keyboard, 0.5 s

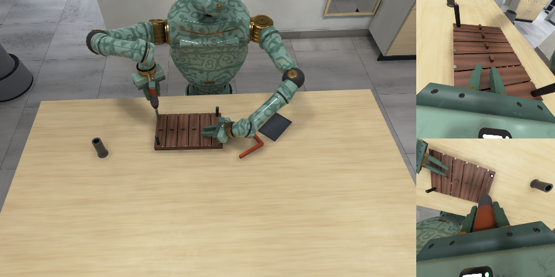R -230 896 845, 0 100 0, -85 0 -52, 34. L -29 1137 842, -84 47 29, 32 0 95, 20. Base. Camera 1190, -1 82 58, 100 1 0

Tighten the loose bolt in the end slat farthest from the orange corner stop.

R> d10 f7 s52 x34 L> a2 f3
